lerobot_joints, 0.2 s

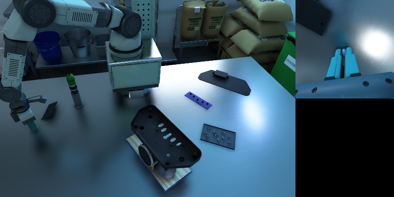R joints 59 62 -8 92 16 27 -17, 221 -496 783, 0 0 -100, 87 50 0, 10. Camera 883 -114 1517, -70 16 -69, 20 98 2
{"j1.pos": 59.0, "j2.pos": 62.1, "j3.pos": -8.2, "j4.pos": 92.1, "j5.pos": 16.5, "j6.pos": 26.9, "j7.pos": -17.3, "grip.pos": 11}

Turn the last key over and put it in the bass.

{"j1.pos": 60.6, "j2.pos": 61.4, "j3.pos": -6.0, "j4.pos": 92.3, "j5.pos": 11.9, "j6.pos": 26.8, "j7.pos": -25.2, "grip.pos": 0}
